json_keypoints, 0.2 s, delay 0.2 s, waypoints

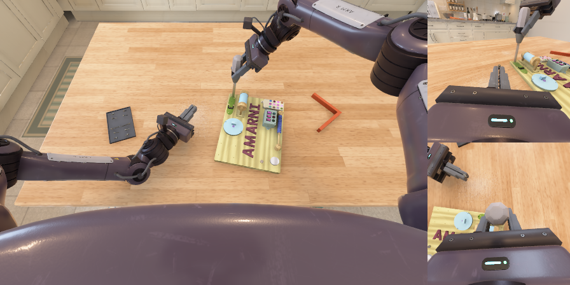R 659 -77 146, 0 60 -80, 100 0 0, 34. L 545 76 79, 86 -50 -10, -51 -86 -4, 2. Base. Head 0 62. Camera 119 1 632, 47 0 -88, 0 -100 0
{"right": {"points": [658.5, -149.0, 242.1, 631.6, -76.9, 146.1, 685.9, -77.0, 146.2]}, "left": {"points": [442.0, 135.9, 91.5, 539.6, 66.4, 78.6, 550.7, 85.2, 79.4]}, "base": [0.0, 0.0, 0.000], "head": [-0.001, 1.082]}

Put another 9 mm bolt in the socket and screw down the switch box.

{"right": {"points": [658.0, -149.2, 236.6, 636.3, -78.3, 139.6, 680.6, -78.5, 139.7]}, "left": {"points": [440.0, 115.9, 81.1, 538.6, 46.7, 80.4, 548.7, 64.0, 80.6]}, "base": [-0.1, -0.1, 0.000], "head": [0.000, 1.080]}
